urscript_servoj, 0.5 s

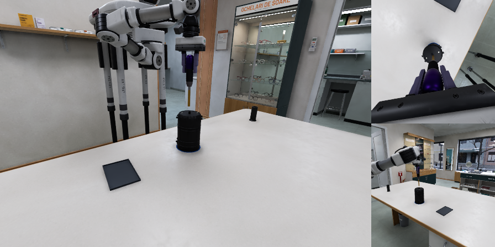R joints 67 108 -74 107 -71 99 103, 691 -87 346, 5 -3 -100, -86 -51 -2, 35. Torso joints 658. Base. Camera 1242 -581 377, -71 62 -34, 65 76 3
servoj([1.1761, 1.8875, -1.2952, 1.8630, -1.2437, 1.7206, 1.7968])
rq_move(174)
set_torso([0.658])
set_base([0.000, 0.000, 0.0000])

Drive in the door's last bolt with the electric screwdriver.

servoj([1.0863, 1.9126, -1.3524, 1.8956, -1.3184, 1.6618, 1.8943])
rq_move(254)
set_base([0.000, 0.000, 0.0001])
